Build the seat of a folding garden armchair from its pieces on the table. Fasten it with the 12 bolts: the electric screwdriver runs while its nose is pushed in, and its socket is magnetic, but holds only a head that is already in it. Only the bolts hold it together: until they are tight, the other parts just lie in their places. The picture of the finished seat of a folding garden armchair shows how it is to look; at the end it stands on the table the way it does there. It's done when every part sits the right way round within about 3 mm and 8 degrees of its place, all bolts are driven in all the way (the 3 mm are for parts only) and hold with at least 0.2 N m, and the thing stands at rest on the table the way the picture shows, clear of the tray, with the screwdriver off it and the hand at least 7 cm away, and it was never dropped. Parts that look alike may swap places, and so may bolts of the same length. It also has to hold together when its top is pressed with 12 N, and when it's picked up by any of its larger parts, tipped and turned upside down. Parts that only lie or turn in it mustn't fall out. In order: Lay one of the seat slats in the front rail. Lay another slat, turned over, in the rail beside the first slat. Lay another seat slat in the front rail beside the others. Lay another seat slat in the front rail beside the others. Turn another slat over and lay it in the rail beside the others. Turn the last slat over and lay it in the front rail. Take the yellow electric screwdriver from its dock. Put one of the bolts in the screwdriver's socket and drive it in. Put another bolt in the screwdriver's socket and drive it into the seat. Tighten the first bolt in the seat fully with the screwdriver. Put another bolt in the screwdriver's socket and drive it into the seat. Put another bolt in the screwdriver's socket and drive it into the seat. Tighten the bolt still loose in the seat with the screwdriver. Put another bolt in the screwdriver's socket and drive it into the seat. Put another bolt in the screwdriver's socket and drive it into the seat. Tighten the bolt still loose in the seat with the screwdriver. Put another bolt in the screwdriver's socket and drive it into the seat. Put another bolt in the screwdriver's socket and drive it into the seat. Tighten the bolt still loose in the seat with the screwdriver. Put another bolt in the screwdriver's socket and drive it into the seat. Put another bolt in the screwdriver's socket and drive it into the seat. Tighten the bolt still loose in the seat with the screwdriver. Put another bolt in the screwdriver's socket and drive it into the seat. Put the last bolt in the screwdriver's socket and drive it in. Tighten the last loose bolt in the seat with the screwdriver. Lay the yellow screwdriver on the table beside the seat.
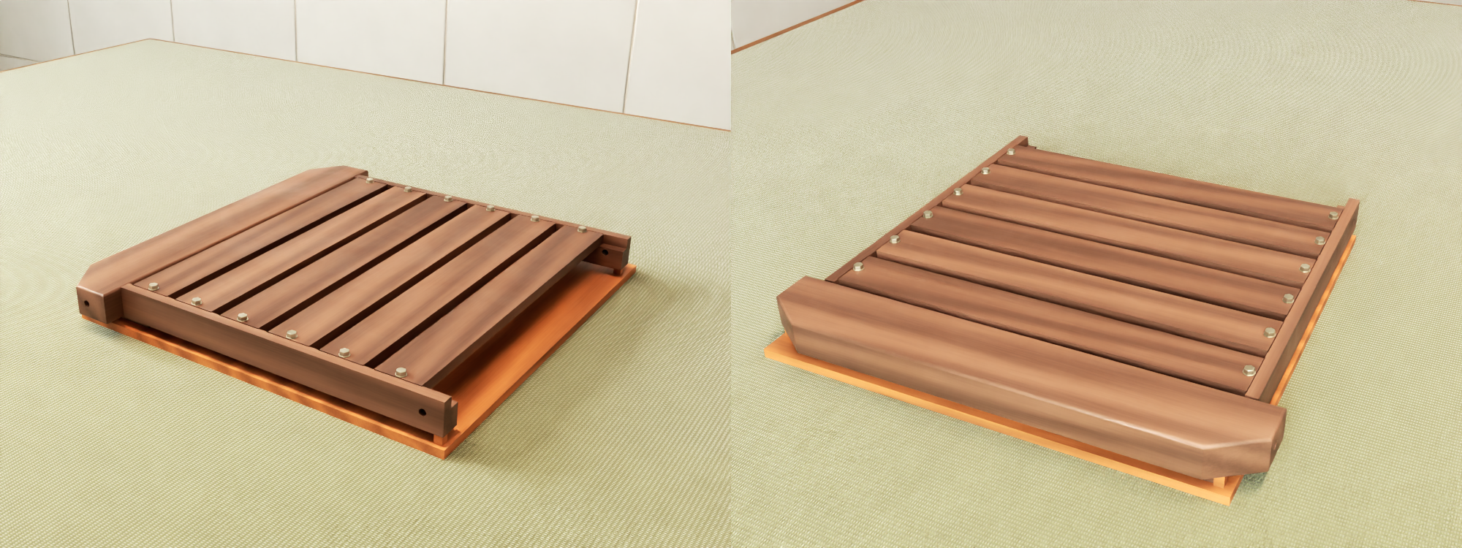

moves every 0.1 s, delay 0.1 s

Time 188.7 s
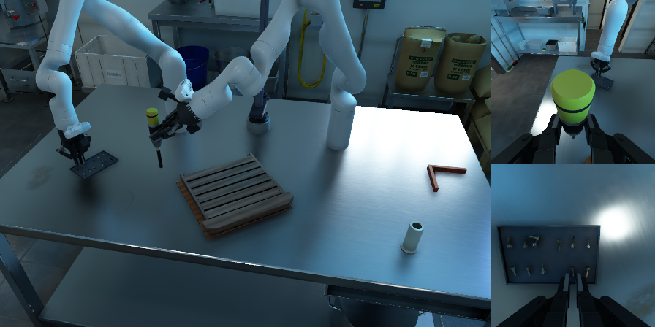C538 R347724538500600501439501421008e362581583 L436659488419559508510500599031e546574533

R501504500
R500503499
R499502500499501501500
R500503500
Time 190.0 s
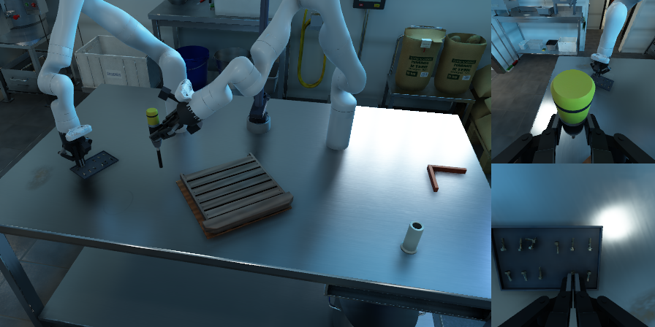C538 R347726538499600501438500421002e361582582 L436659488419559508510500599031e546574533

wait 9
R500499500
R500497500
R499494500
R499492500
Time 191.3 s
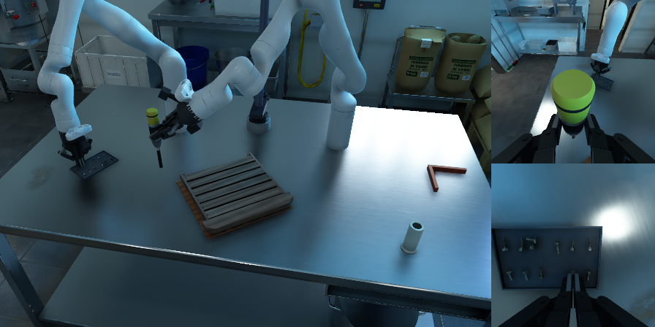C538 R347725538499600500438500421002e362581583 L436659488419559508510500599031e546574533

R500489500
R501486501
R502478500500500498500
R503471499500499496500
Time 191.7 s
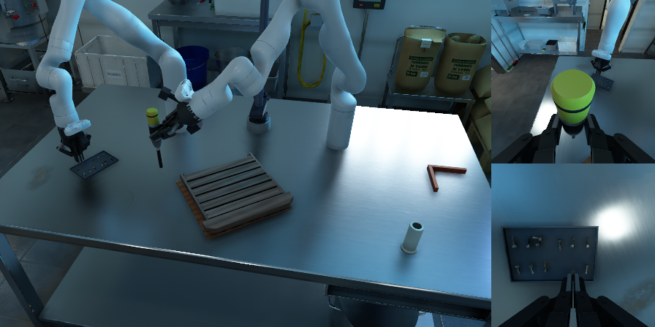C538 R348719539500600500438500421002e364578586 L436659488419559508510500599031e546574533

R509466493498497492500
R519467487497495486500
R526473480496495483500e484510516
R532484477496495482500
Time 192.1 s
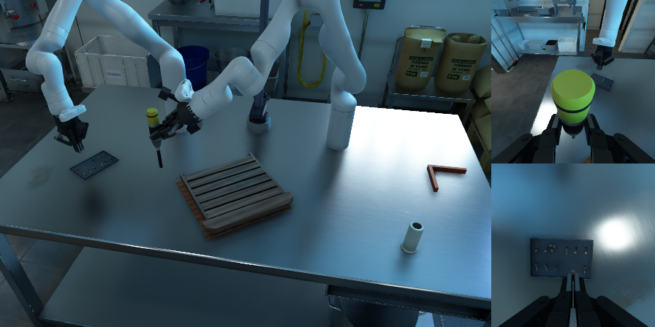C538 R354705534516599497443506418002e363577595 L436659488419559508510500599031e546574533

R534492476496494482500
R534495477495494483500
R532497478495495483500
R531498479495495483500
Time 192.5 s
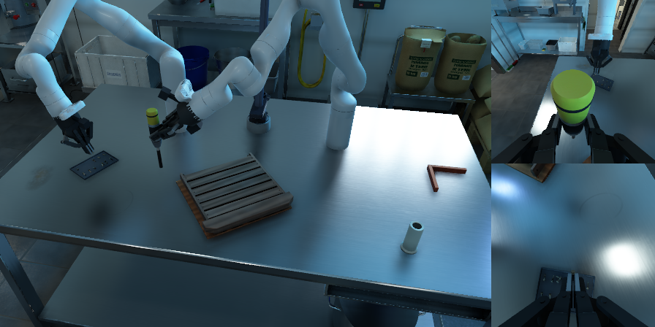C538 R368702524539592493453513413002e354585594 L436659488419559508510500599031e546574533

R530498479494495482500
R530498479493495482500
R530498480493495483500
R530497480493496484500
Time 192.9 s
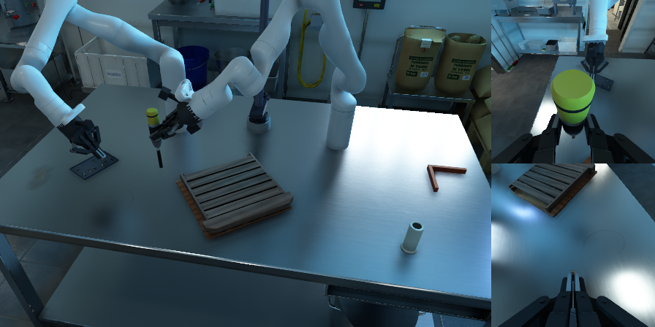C538 R381701516561579489463516408002e344598592 L436659488419559508510500600031e546574533

R530497480493496484500
R529497480493496483500
R530497481493496483500
R529496482492497484500
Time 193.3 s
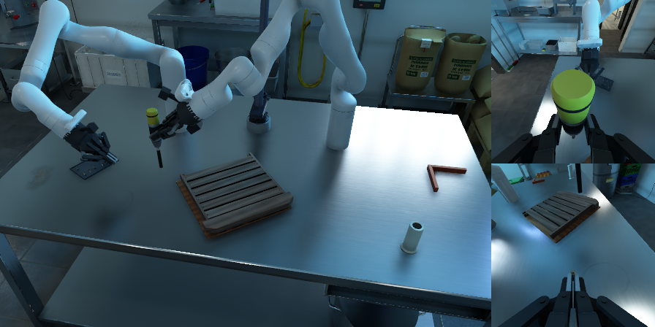C538 R394699507578561486472514405002e335614588 L436659488419559508510500600031e546574533

R530496481492498484500
R531497481492498484500
R534499481492498484500
R534500480491498484500
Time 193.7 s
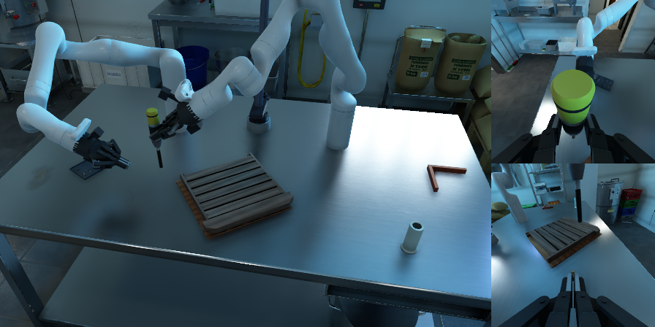C538 R407698499590540483478509403002e330632583 L436659488419559508510500600031e546574533

R537500480491498484500
R539499481491499484500
R539500485493500487500
R534501490495500491500
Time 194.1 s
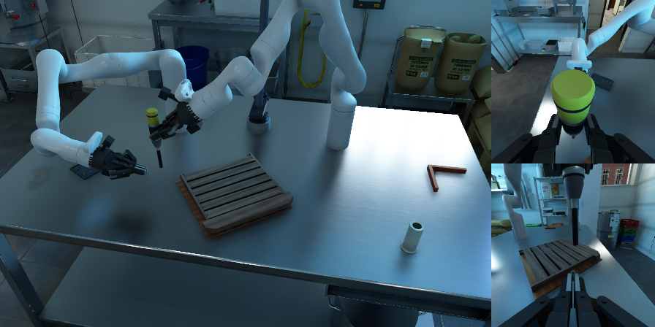C538 R423698492597517482482501402002e329653576 L436659488419559508510500599031e546574533

R527502493497500495500
R520502495
R513501497
R507500499
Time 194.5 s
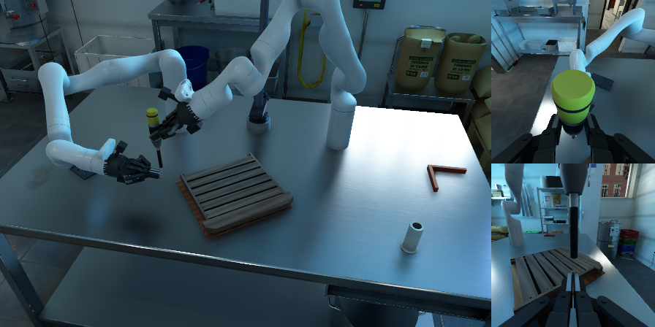C538 R433698489598512482482499402002e330658572 L436659488419559508510500599031e546574533

R503500500
hold
hold
hold
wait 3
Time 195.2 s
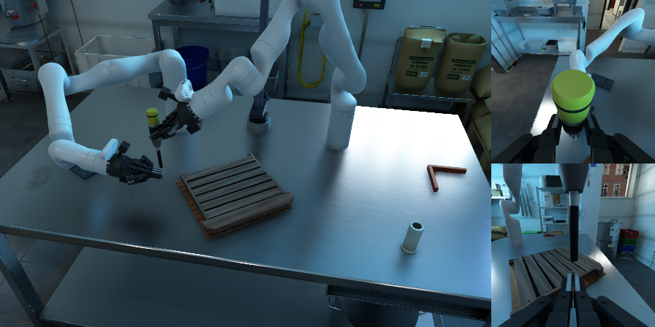C538 R433698489598512482482499402002e330658572 L436659488419559508510500599031e546574533

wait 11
L501501500
L502503501
L502506501
L501507501
L500506500
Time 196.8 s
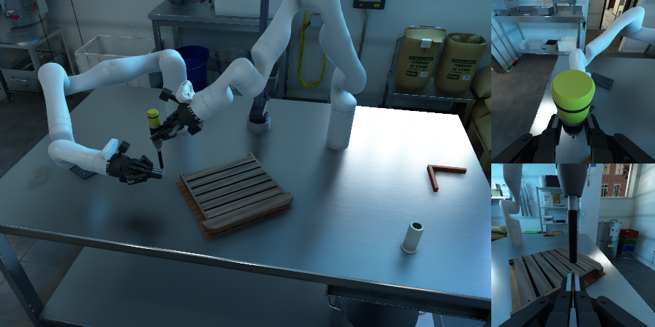C538 R433698489598512482482499402002e330658572 L436661489419559508510500599031e546574532

L500505500
L500504500
L500503500
L501502499
